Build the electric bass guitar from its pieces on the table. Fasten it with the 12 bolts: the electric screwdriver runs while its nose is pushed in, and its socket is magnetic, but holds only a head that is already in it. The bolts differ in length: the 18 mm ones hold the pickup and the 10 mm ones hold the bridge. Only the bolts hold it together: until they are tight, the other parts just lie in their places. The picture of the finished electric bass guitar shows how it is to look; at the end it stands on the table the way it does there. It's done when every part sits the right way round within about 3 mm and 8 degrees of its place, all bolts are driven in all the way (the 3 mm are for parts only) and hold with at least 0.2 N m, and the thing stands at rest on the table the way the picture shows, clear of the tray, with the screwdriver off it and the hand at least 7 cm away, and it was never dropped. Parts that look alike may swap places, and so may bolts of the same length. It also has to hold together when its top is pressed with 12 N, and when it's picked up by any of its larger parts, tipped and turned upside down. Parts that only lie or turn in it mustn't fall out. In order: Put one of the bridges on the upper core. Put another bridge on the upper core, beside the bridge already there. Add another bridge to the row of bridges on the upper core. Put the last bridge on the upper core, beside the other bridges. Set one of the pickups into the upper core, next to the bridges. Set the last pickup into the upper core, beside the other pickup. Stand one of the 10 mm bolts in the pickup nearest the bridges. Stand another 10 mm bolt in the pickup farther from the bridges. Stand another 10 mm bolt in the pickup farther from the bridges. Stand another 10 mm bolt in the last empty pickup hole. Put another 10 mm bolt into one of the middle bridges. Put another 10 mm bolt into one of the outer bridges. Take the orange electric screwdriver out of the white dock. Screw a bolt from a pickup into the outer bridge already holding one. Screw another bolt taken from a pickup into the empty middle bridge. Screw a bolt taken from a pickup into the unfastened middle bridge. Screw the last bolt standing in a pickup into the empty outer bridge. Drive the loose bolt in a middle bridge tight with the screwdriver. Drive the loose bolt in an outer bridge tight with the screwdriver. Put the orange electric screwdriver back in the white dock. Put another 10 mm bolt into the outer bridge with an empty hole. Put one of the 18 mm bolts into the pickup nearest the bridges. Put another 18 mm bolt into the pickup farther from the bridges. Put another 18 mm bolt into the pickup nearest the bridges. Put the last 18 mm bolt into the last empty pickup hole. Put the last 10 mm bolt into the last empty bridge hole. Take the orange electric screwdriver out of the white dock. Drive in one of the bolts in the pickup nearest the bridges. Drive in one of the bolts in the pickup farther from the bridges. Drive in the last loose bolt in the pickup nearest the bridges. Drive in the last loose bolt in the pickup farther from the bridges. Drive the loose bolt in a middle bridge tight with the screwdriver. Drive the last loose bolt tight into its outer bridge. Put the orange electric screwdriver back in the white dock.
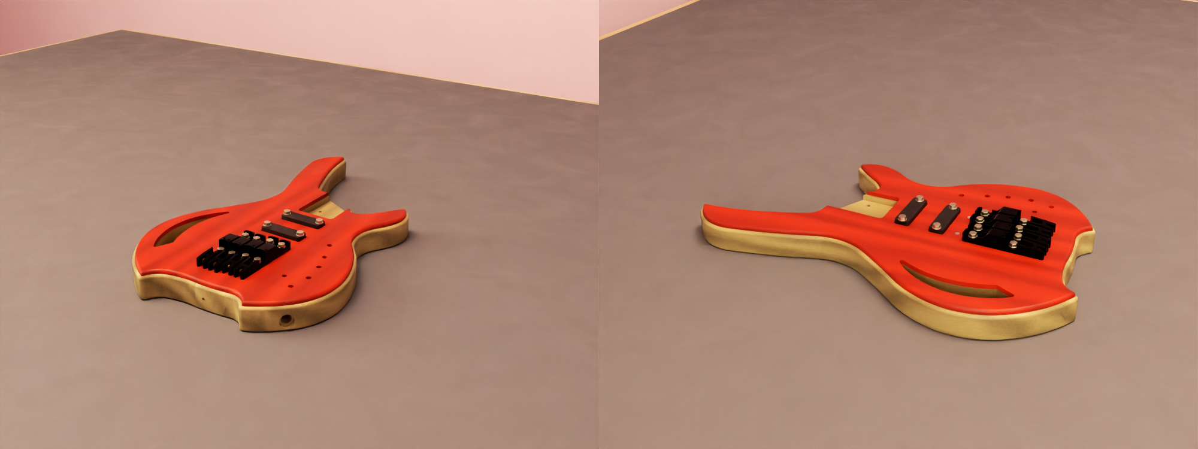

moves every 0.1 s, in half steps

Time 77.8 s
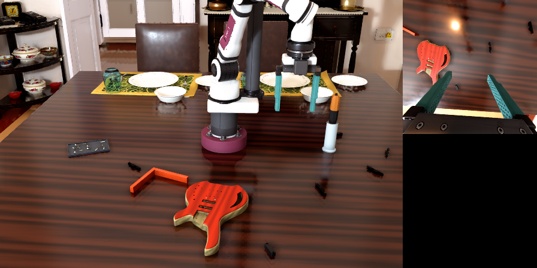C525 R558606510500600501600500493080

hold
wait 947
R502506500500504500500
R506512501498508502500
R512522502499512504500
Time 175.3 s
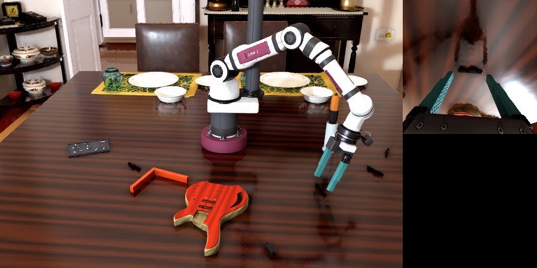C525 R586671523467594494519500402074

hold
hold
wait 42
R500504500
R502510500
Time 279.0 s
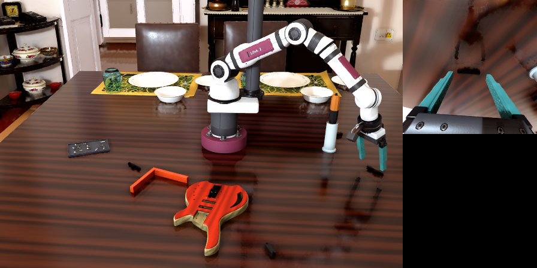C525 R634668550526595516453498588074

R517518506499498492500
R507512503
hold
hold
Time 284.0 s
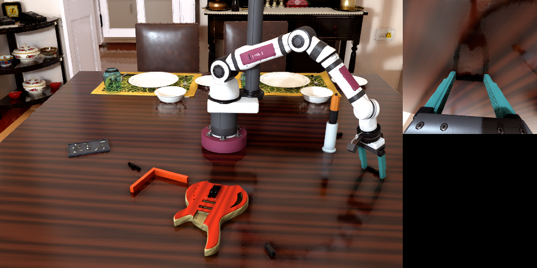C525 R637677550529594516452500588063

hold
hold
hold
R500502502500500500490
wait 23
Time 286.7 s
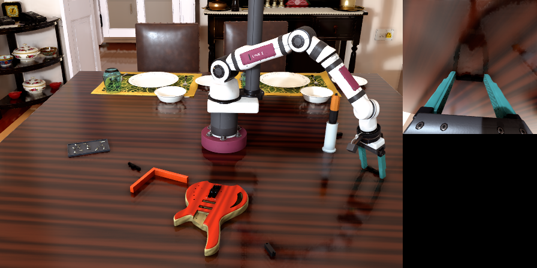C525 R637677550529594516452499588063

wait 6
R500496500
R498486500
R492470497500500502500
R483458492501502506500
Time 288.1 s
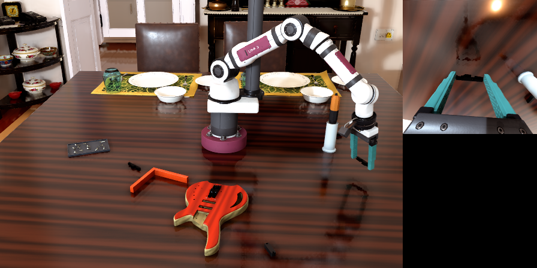C525 R622665545514598515459492591063

R406488463497514537500
R406494465497514539500
R408498467499514538500
R410498466499512538500
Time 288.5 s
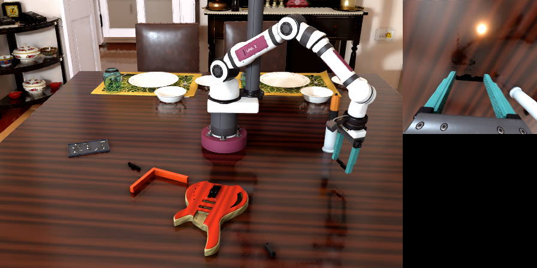C525 R603664538490598514472483594063

R412498466497512539500
R413498468497512539500
R411498468497514537500
R411498468497514537500
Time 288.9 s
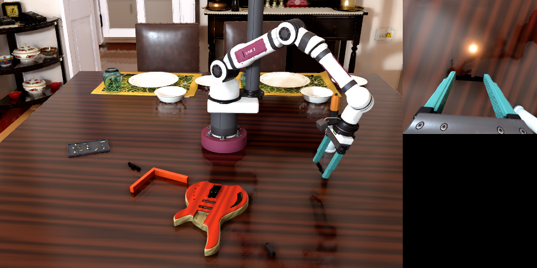C525 R584663531467593515486479597063

R410496466495514537500
R411494468495512537500
R409494471495512537500
R411494470495514537500
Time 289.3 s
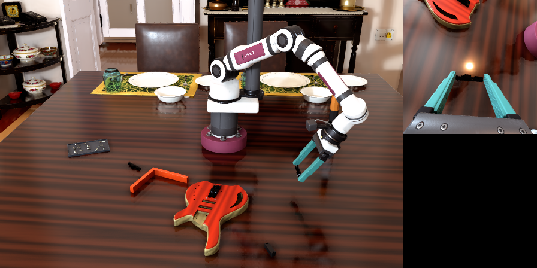C525 R565662525446583517500480598063

R411496470495514537500
R411496472497514537500
R411496474497512537500
R411496474495512537500
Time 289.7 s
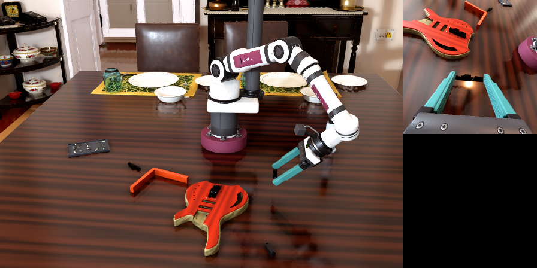C525 R547661519429567522515484598063

R412498476495512537500
R412500476495512537500
R416502476495512535500
R422502475495510533500
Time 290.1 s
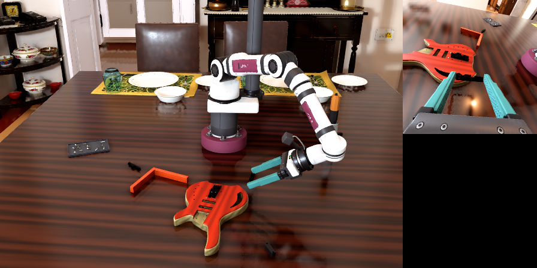C525 R529661514417549528527492596063

R428506478496508529500
R437508483495508525500
R448512487497506521500
R458516490498504516500
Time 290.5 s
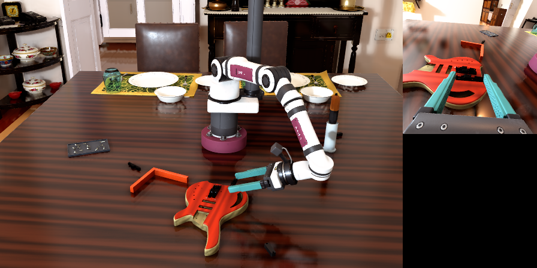C525 R516663511412536532533499594063

R473516494497502510500
R485514496
R494510499498500502500
hold
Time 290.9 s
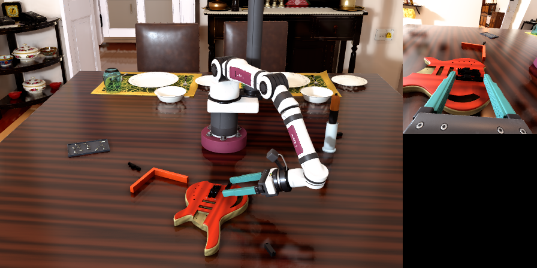C525 R513666510411533532534501594063

hold
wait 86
R498502500
R494504501
R488508504
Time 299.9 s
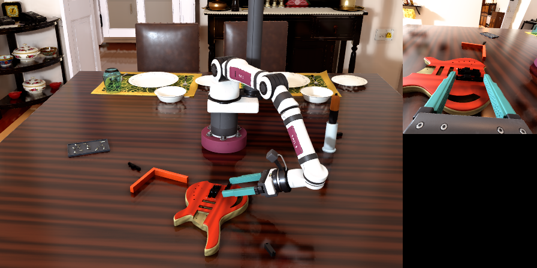C525 R513666510411533532534501594063

R483510508
R479510509500500498500
R483510506
R489510506
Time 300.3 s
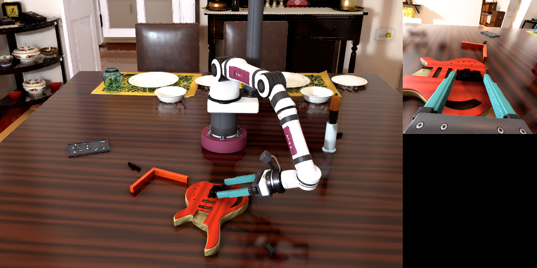C525 R509668512411533532534501594063

R494510503
R498508500
hold
hold
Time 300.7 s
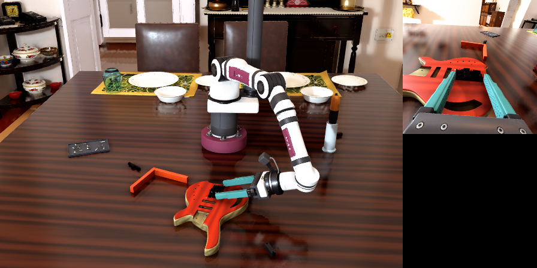C525 R508669512411533532534502594063

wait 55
R498504498
R497504496
hold
hold
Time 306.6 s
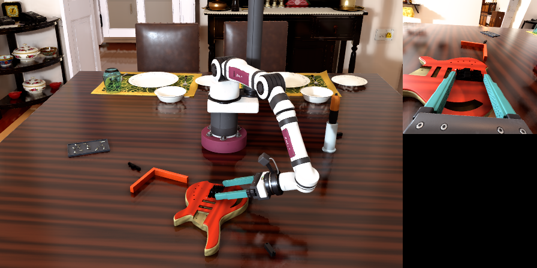C525 R508670512411533532534501594063

R498502498
hold
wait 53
R498502498498500500514
R498502498498500500511
